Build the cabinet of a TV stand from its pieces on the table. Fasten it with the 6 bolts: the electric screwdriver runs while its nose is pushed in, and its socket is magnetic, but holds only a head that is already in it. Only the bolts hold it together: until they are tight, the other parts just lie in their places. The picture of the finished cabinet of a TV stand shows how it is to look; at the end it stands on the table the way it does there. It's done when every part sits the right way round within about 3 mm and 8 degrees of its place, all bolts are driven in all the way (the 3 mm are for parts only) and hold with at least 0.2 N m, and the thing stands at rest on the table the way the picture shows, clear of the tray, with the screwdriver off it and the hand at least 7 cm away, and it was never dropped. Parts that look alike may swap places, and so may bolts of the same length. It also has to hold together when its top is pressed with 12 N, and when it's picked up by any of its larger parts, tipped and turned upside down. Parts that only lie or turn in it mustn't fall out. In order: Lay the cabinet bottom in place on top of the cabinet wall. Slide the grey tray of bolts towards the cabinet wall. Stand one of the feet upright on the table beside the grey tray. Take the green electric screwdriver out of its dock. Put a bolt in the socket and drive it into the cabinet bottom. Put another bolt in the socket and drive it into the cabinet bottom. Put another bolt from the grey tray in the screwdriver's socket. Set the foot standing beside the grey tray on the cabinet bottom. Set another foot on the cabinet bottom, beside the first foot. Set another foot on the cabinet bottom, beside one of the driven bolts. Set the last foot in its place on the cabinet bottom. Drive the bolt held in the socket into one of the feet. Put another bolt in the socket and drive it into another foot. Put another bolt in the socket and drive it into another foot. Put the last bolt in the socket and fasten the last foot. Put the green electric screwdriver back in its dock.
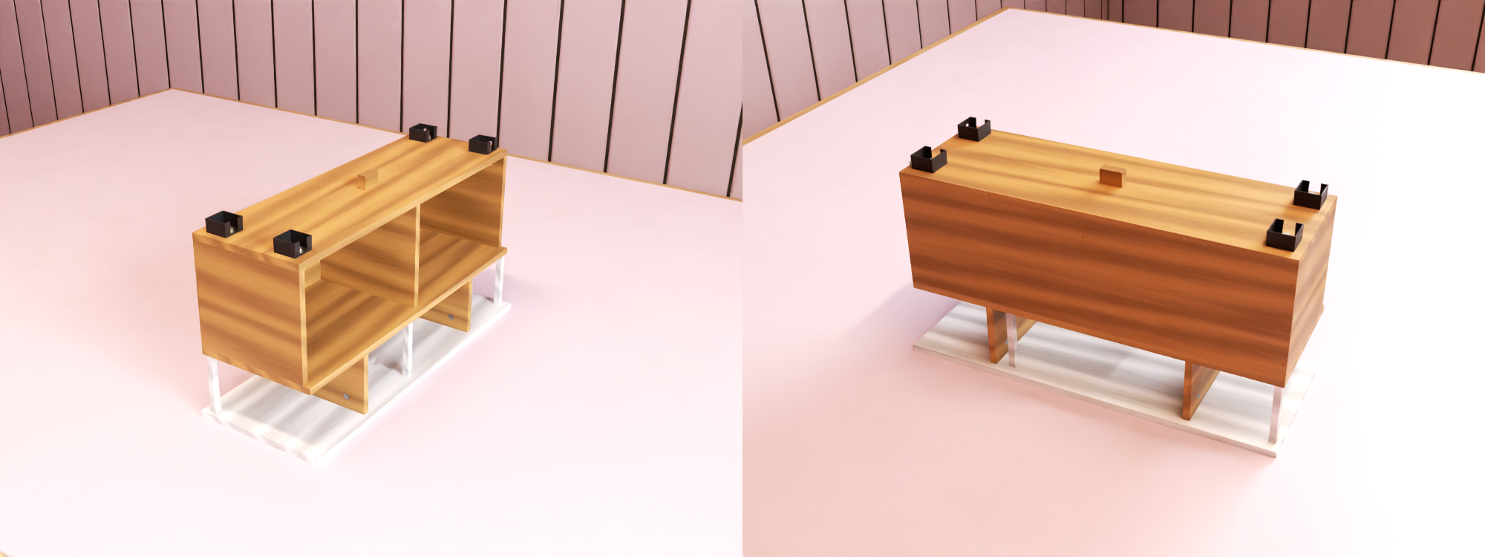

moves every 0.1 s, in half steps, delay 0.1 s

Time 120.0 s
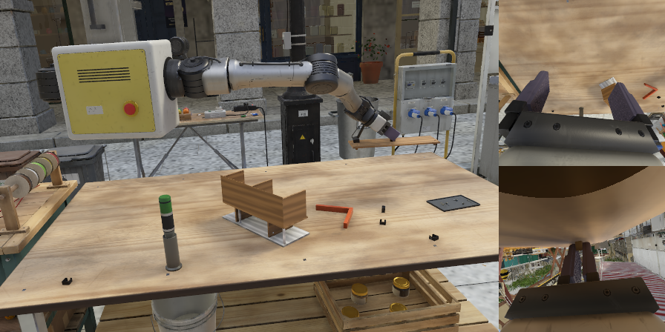C518 R628598625578562497504500600007e551531568 L428553677500600500599500487094e350532679

hold
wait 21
R501506499
R498522496500496500500
R491544492500486500500
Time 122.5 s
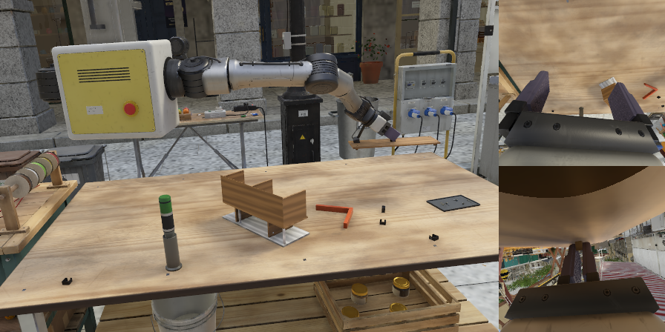C518 R628599625578562497504500600007e551531568 L428552677500600500599500487094e350532679

R476568488500464500500
R457578481500442500500e494518442
R442568477500426500500e490510424
R430550477501418501500e485502417
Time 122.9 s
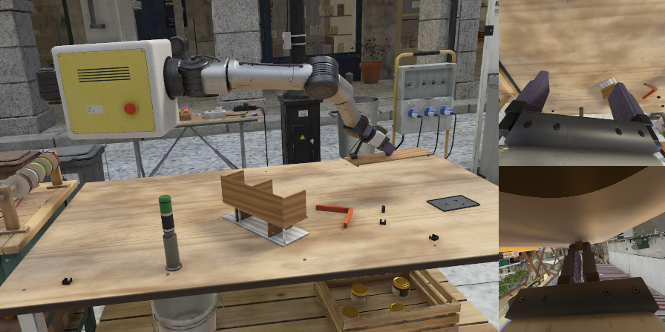C518 R622613622576562520474500597007e550533563 L428552677500600500599500487094e350531679

R423534479501414501500e480510406 Le500504500
R415524474501414501500
R406516468500414500500
R393506467500416500500
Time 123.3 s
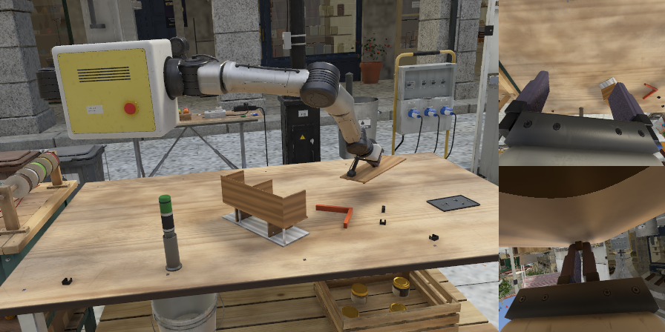C518 R606620617550562560424500564007e546536544 L428553677500600500599500487094e350532679

R386500466501418501500e443548404
R383490463501420501500
R385484462503426500500
R386480460503434500500
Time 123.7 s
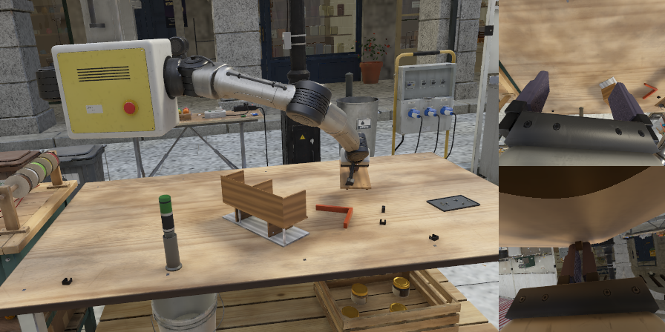C518 R583619608510563577401500512007e536545523 L428552677500600500599500487094e350531679

R385476459501440501500
R386472457500446500500
R390468459500454500500
R393466458501458501500
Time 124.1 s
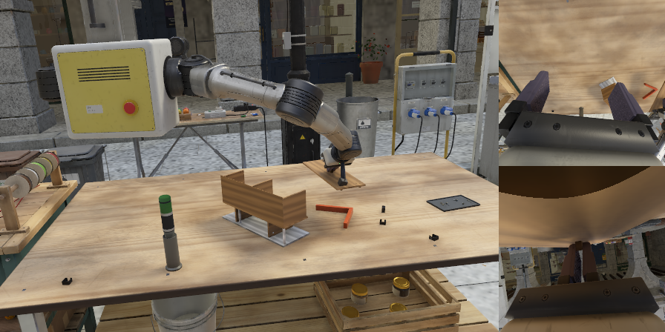C518 R560615599478564574404500472007e529542512 L428552677500600500599500487094e350531679

R393466458501464501500
R393466458501468501500
R393464458501472501500e452466454
R394464460501476501500e454458459
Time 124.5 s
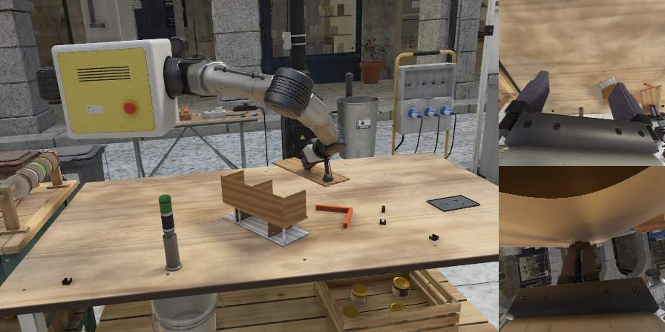C518 R538608590461563566414499449007e521535503 L428552677500600500599500487094e350531679

R394464460501480501500e464432471
R396468458501484501500e476412485 Le503508500
R397470457501488499500e480404495
R401482458500490500500e482418502
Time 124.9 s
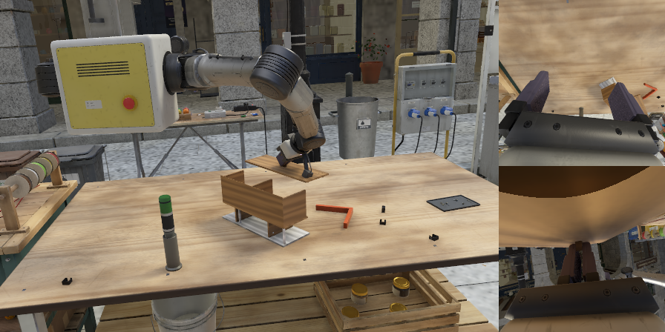C518 R516602581452563561421499439007e514521496 L428553677500600500599500487094e350530679

R413496464e490440507 Le500492500
R432520473501496501500e507472513
R461538485e524502518
R487544493e532520519
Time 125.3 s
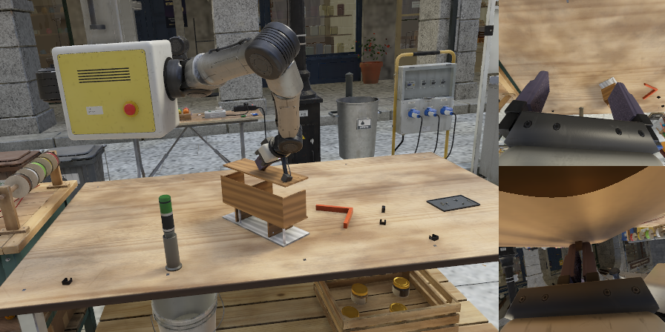C518 R500603573450563559424500436007e512509497 L428552677500600500599500487094e350532679

R499534499
R500520500
R500510500
hold
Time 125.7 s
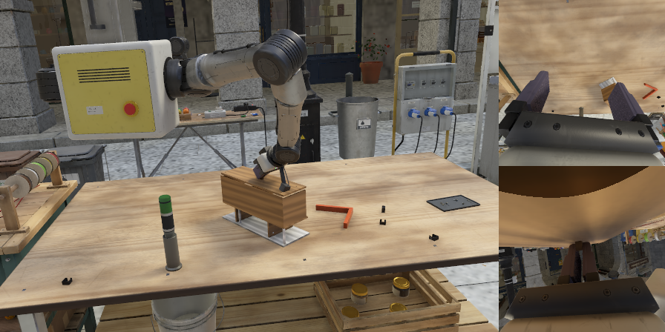C518 R499609573449563559424499435007e517513500 L428552677500600500599500487094e350532679

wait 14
R500500500
R500502500
R500504500
R499504499
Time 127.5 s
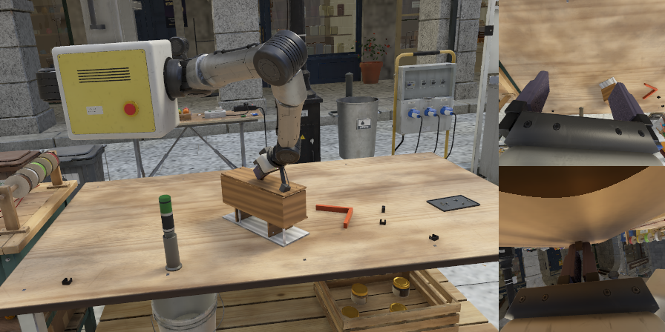C518 R499610573449563559424499435007e517513500 L428552677500600500599500487094e350532679

R499504499
R497502497
R497502497
hold
